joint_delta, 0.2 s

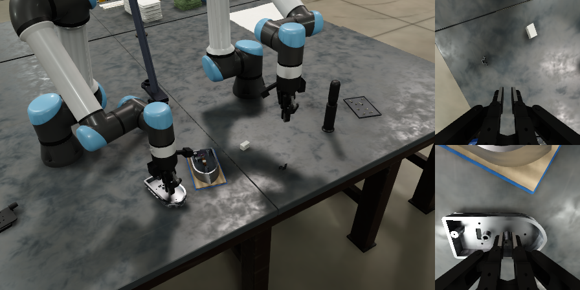R joints 17 16 123 139 91 -83, 475 -157 36, 0 -2 -100, 98 18 0, 12. L joints 1 -1 118 117 90 76, 501 277 171, 0 0 -100, -97 26 0, 14. Camera 1306 -400 865, -70 36 -62, 49 87 -5

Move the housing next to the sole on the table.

R500500500500500500511
